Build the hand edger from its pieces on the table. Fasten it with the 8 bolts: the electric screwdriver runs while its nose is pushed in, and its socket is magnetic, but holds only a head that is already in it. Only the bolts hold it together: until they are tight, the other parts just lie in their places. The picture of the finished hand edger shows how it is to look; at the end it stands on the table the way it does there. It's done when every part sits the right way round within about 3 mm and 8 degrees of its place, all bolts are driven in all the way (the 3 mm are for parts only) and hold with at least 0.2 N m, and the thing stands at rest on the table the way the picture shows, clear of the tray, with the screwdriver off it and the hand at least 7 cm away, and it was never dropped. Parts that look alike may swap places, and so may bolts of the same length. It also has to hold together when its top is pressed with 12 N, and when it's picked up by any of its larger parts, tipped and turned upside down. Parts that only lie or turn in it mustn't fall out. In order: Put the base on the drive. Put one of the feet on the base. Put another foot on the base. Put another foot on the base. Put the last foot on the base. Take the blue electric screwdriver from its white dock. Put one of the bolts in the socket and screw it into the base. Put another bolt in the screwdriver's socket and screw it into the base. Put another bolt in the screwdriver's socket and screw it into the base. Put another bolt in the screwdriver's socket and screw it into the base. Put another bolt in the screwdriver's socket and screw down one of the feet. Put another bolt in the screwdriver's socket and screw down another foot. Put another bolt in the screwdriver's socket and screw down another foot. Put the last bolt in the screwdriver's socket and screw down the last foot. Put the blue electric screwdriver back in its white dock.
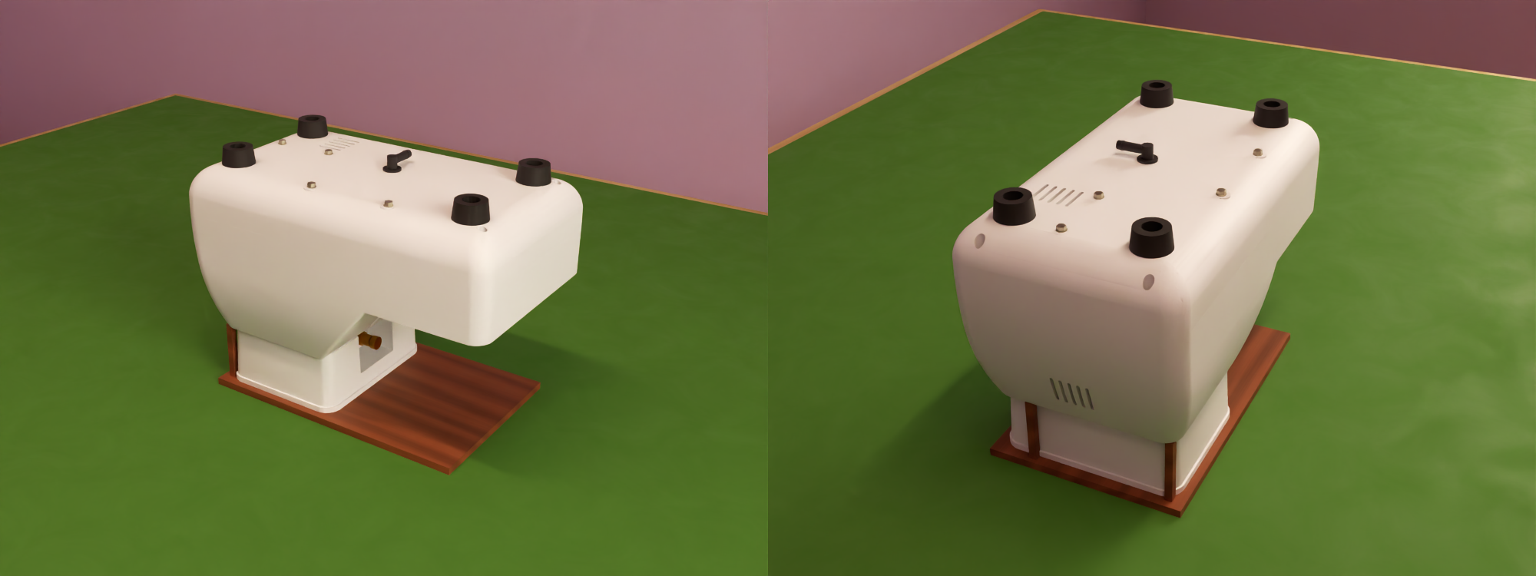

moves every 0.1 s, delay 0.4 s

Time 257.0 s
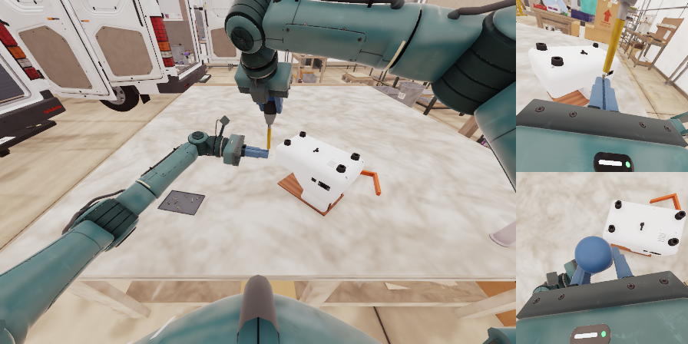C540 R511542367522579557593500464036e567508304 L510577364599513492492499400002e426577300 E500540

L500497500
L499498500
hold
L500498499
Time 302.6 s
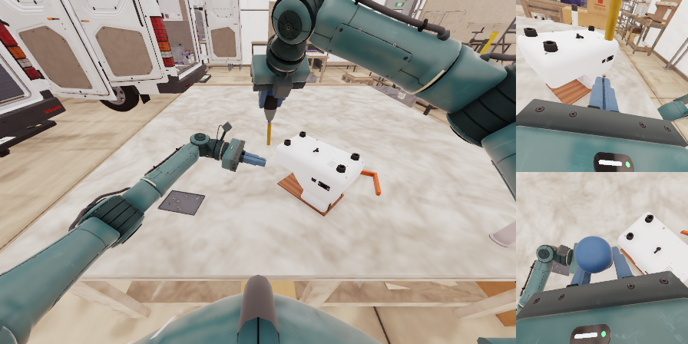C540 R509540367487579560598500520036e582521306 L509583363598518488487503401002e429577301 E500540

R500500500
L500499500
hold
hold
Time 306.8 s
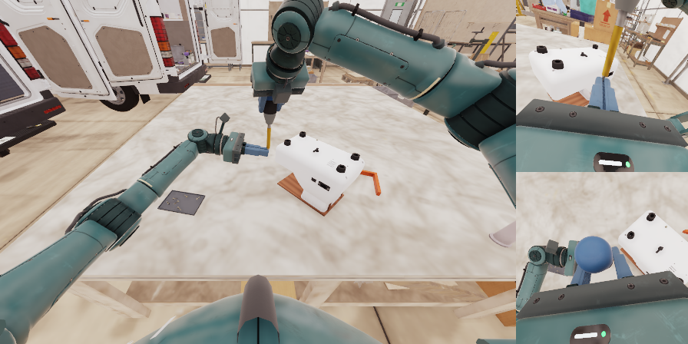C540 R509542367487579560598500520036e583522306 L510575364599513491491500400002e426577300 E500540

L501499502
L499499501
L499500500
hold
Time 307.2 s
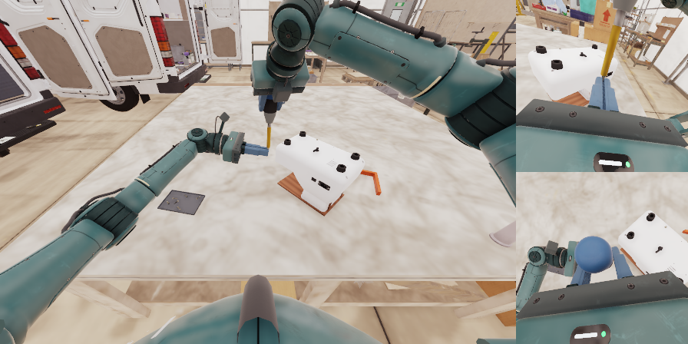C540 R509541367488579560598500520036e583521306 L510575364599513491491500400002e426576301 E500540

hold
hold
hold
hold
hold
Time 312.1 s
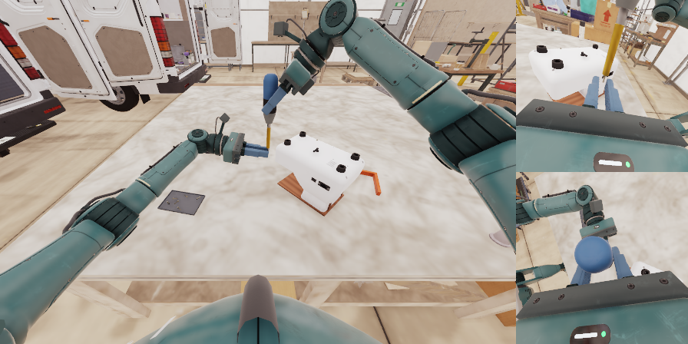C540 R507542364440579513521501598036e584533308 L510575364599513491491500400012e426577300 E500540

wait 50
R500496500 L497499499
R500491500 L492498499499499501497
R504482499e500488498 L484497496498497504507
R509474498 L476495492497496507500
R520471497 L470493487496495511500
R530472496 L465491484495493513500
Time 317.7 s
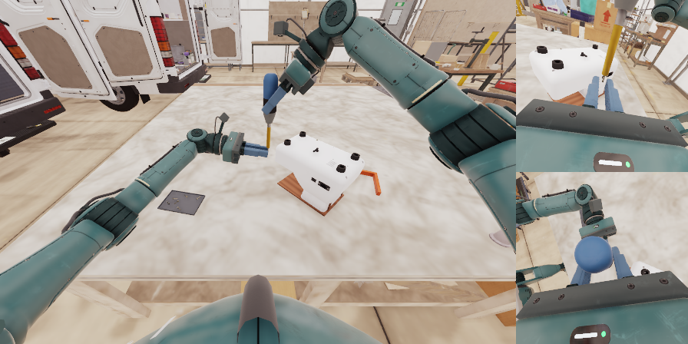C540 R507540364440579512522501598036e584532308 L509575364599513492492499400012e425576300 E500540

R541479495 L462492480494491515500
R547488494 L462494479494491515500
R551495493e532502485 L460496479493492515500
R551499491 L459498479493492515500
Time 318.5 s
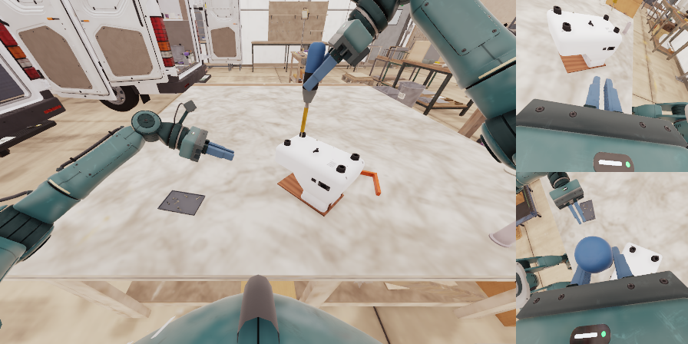C540 R536527361440579513522501598036e599527300 L480571350587548508517485403009e393565285 E500540

R541521495e522511482 L457513489493492515500
R535523495 L458517493493492515500e487486485
R525523496 L459521498494491516500
R516522497 L459524502494491516500
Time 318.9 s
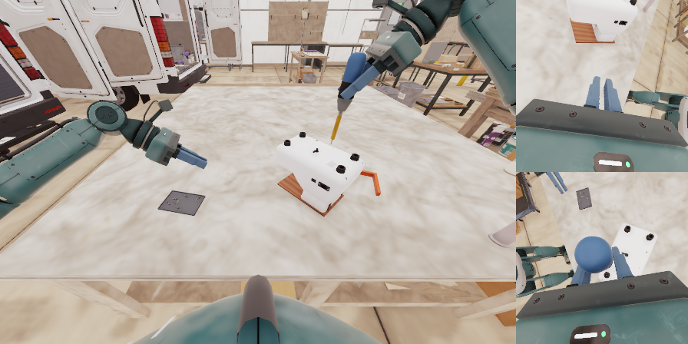C540 R556533358440579513522501598036e610533293 L462573342573567513533482407009e382558275 E500540

R509519499 L463529506493492515500
R504514500 L466532509493491515500
R501508500 L471533513494491516500
R500504500 L475534515494491516500
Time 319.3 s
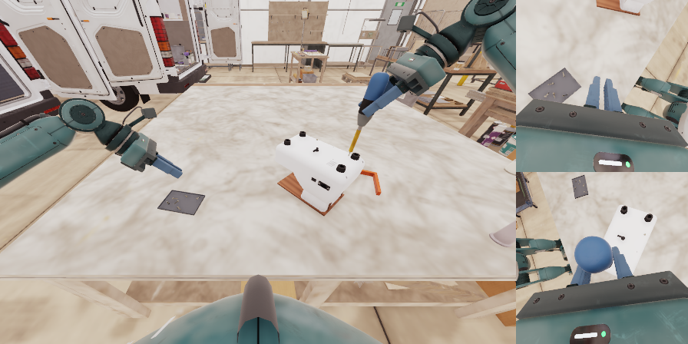C540 R568542356440579513522501598036e617537287 L444581341554583514549482414009e378553270 E500540

L478536518493492516500
L482536519494492515500
L486536519494491515500
L488537518494491515500
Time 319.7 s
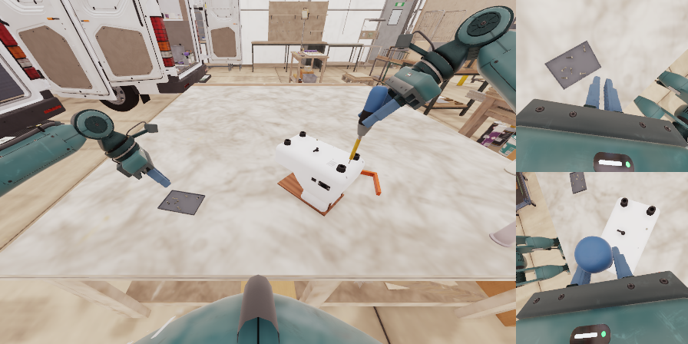C540 R569547356440579513521501598036e618539286 L431595346533594510563487423009e380554274 E500540

L491535515496493513500
L494532510497495510500
L497527506498497506500
L499521503499498503500e507504505
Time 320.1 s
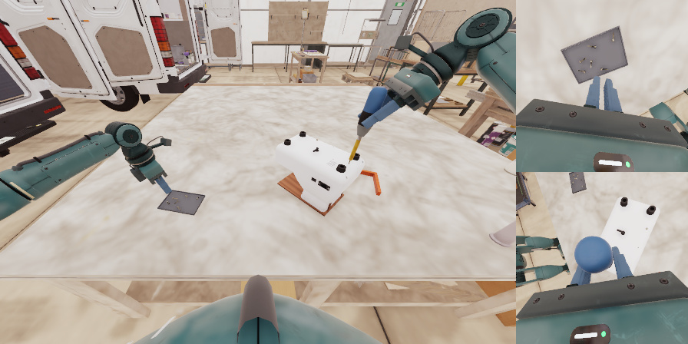C540 R569547356440579513522501598036e618539286 L425611354511599503574494433009e388558284 E500540

L499514500
L500507500
L500504500
hold
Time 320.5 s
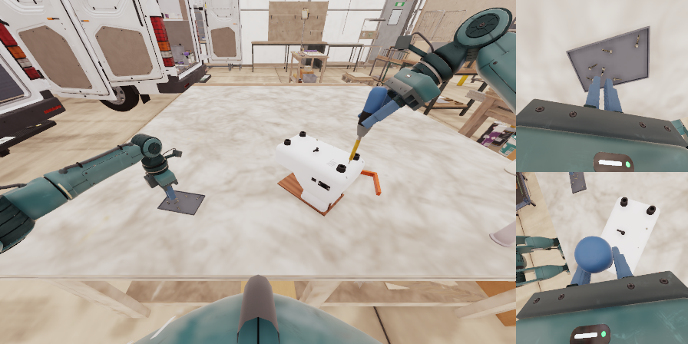C540 R569547356440579513522501598036e618539286 L423622357500600499578499437009e394561288 E500540

hold
hold
hold
hold
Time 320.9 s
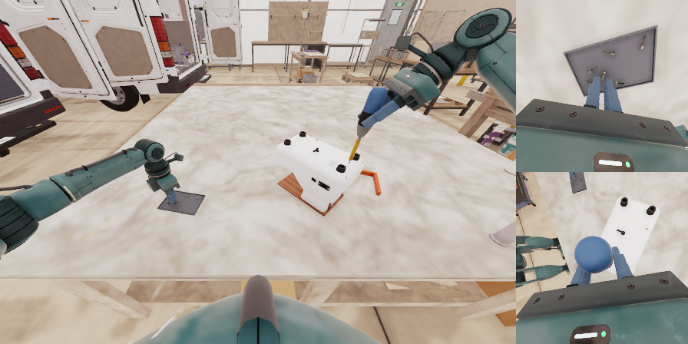C540 R569547356440579513522501598036e618539286 L423625357500600500578500437009e394562288 E500540

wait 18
R500500500
R500502499
R499504499
R500503499
R500502500
R500501500
R500501500
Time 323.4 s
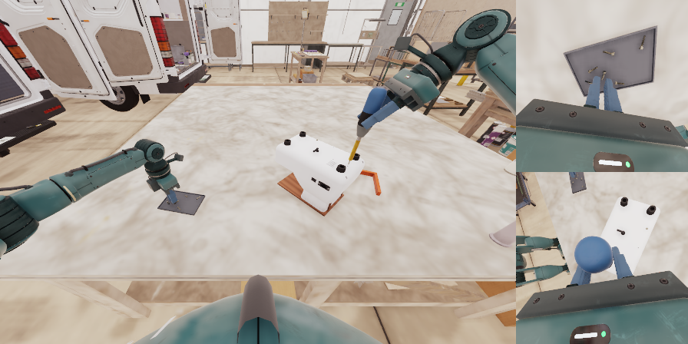C540 R569548356440579513522501598036e619540285 L423625357500600500578500437009e394562288 E500540

R500502500
R500502500
hold
hold
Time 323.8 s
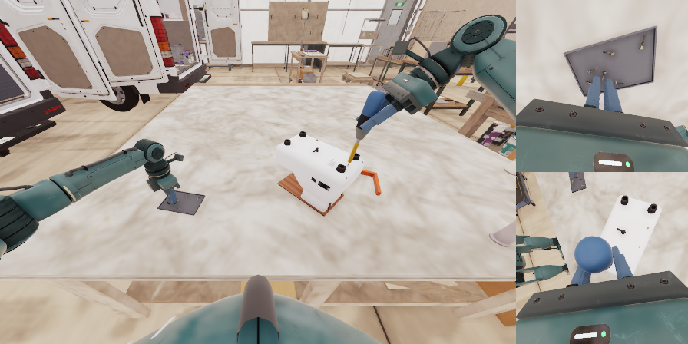C540 R569549356440579513521501598036e619541285 L423625357500600500578500437009e394562288 E500540

hold
hold
hold
hold
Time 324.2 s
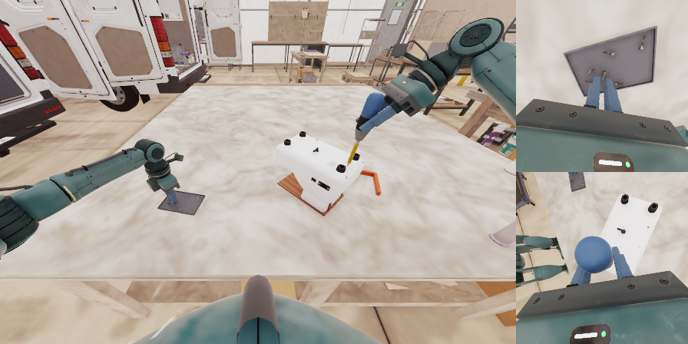C540 R569550356440579513522501598036e619541285 L423625357500600500578500437009e394562288 E500540

hold
R500502500
R500504500
R500505499
R500504499
R500504500
R500505500 L500500500
R499505500
R499505500
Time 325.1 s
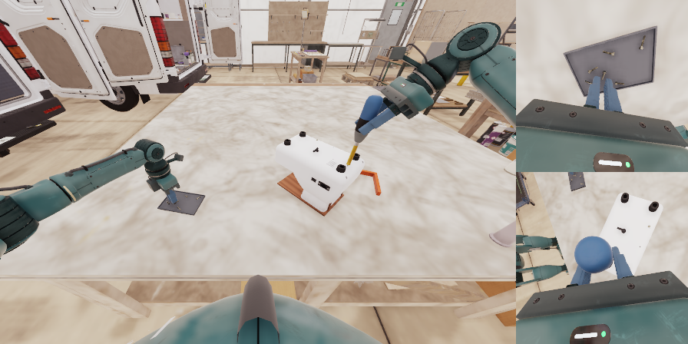C540 R569551356440579513522500598036e619542284 L423625357500600500578500437009e394562288 E500540

hold
hold
hold
hold
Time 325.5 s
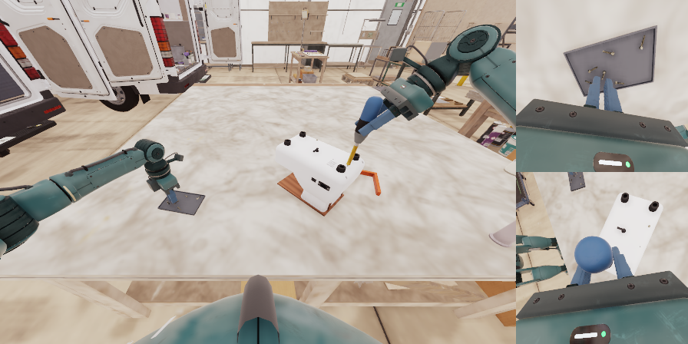C540 R569552356440579513522500598036e620542284 L423625357500600500578500437009e394562288 E500540

hold
hold
Re493519507
R499505500 Le500500500
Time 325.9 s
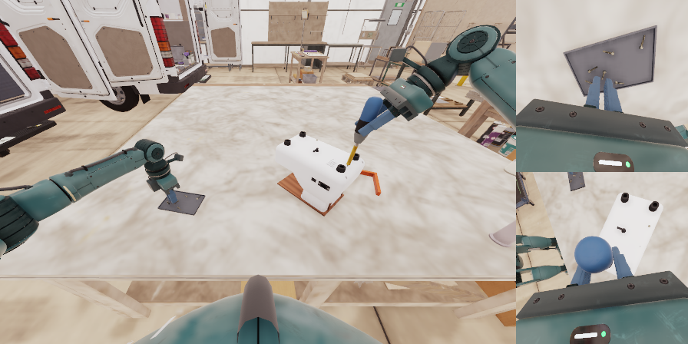C540 R569552356440579513522500598036e620542285 L423625357500600500578500437009e394562288 E500540

Re497510502
hold
hold
R499505501
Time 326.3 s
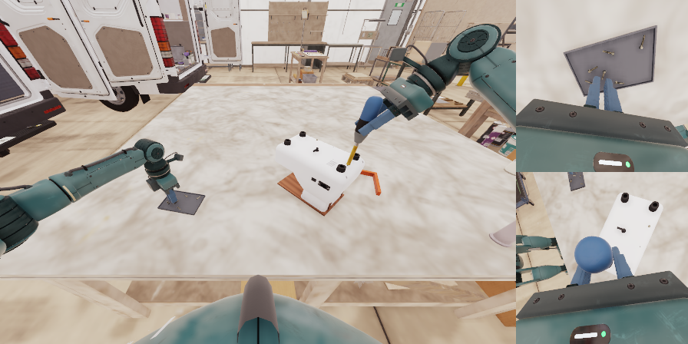C540 R569550356440579513522500598036e618544286 L423623357500600500578500437009e394560288 E500540

hold
R500505500
hold
hold
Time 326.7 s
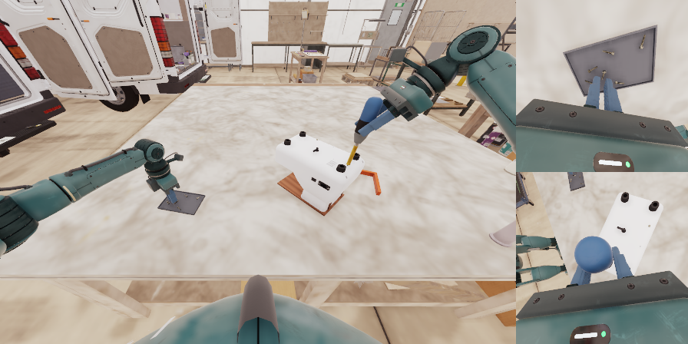C540 R569552356440579513522500598036e618546286 L423624357500600500578500437009e394562288 E500540

R499506500
hold
hold
hold
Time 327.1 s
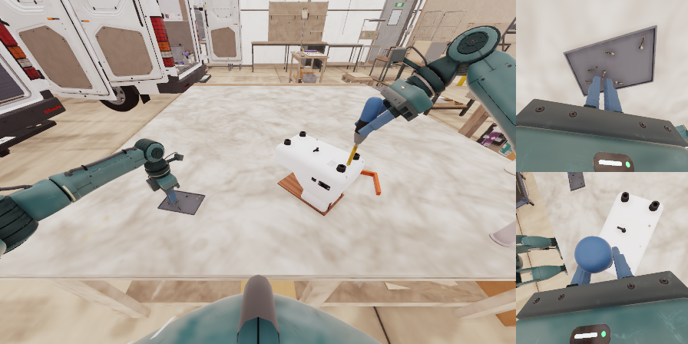C540 R569552356440579513522500598036e618547286 L423624357500600500578500437009e394562288 E500540

hold
hold
hold
R500506501
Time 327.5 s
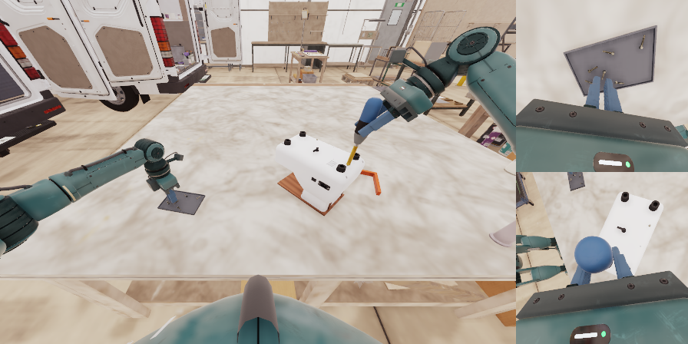C540 R569553356440579513522500598036e618547286 L423624357500600500578500437009e394562288 E500540

hold
hold
R499505500
hold
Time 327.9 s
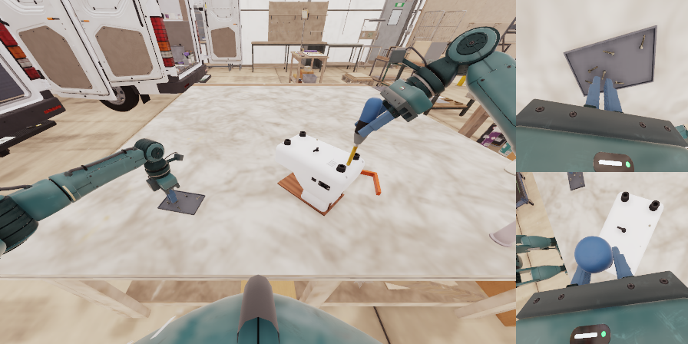C540 R569553356440579513522500598036e618547286 L423624357500600500578500437009e394561288 E500540

R499506500
hold
hold
hold
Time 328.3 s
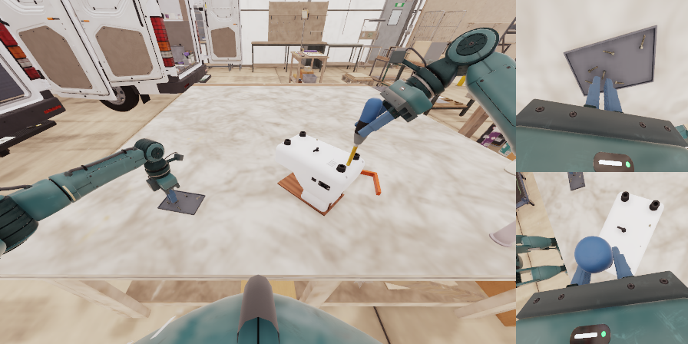C540 R569553356440579513522500598036e618547286 L423624357500600500578500437009e394561288 E500540

hold
hold
R500506501
hold
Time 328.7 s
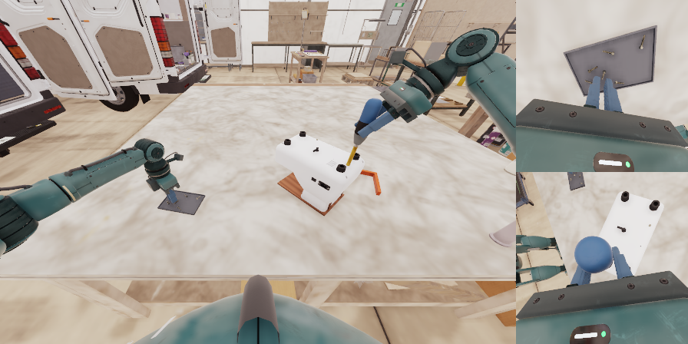C540 R569553356440579513522500598036e618547286 L423624357500600500578500437009e394562288 E500540

hold
R499505500
hold
R499506500
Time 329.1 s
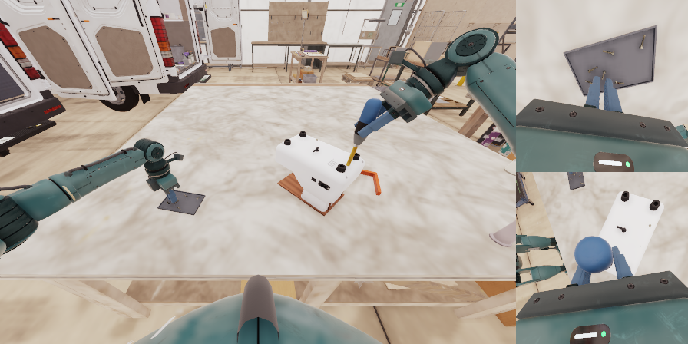C540 R569553356440579513522500598036e618547286 L423624357500600500578500437009e394562288 E500540

hold
hold
hold
hold
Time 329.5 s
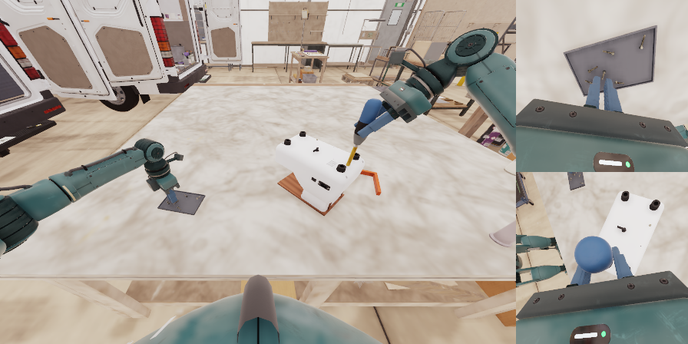C540 R569553356440579513522500598036e618547286 L423624357500600500578500437009e394561288 E500540

hold
R500506501
hold
hold
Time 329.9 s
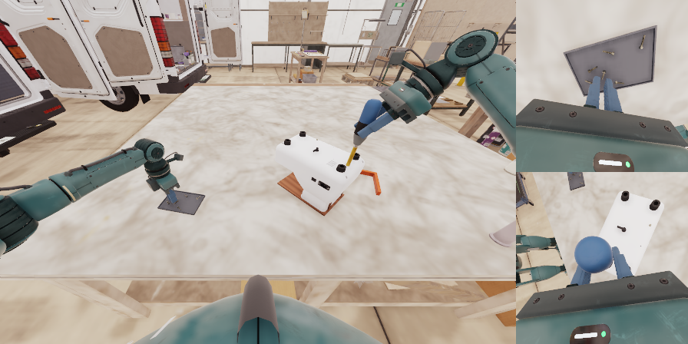C540 R569553356440579513522500598036e618547286 L423624357500600500578500437009e394561288 E500540

hold
hold
L500502500
L500505499
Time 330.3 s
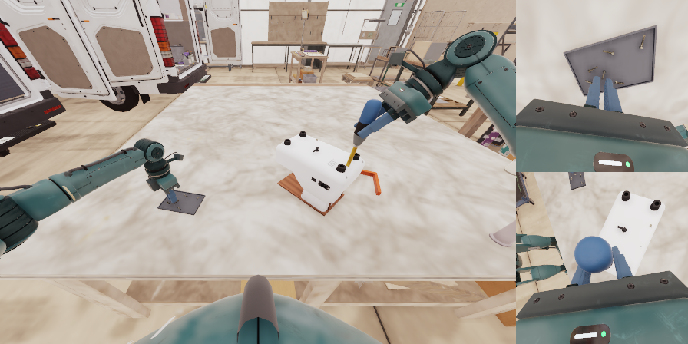C540 R569554356440579513521500598036e618547286 L423624357500600500578500437009e394562288 E500540

L500508499500501500500
L500509499
L500508499500501500500
L501507500
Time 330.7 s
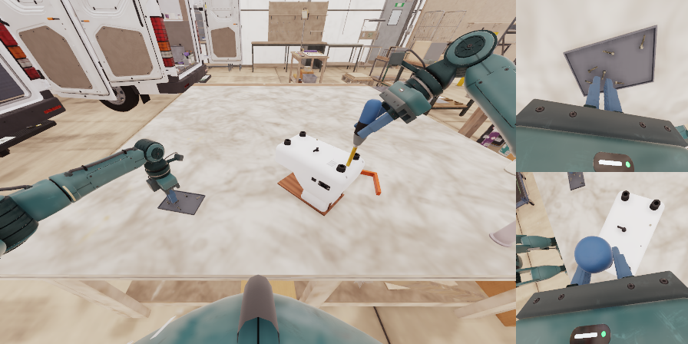C540 R569554356440579513521500598036e618547286 L423625357500600500578500437009e394562288 E500540

L501506501
L501504501
L500503500
hold
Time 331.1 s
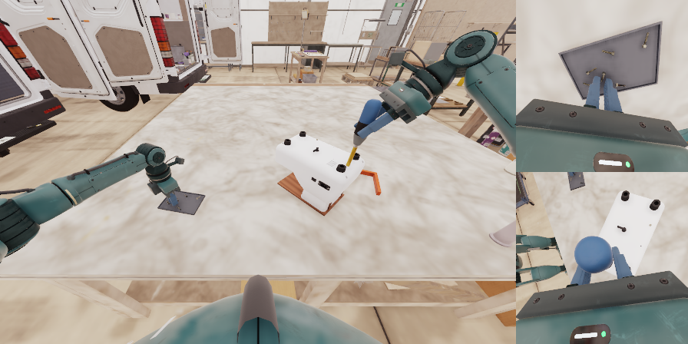C540 R569554356440579513521500598036e618547286 L423628356500600500577500436009e394563288 E500540

L500502500500500500491
hold
R499506500
hold
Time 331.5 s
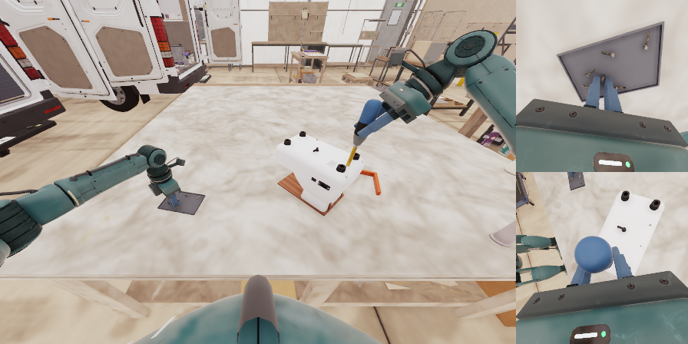C540 R569554357440579513521500598036e618547286 L423629357500600500577500436009e394564288 E500540

hold
hold
hold
hold
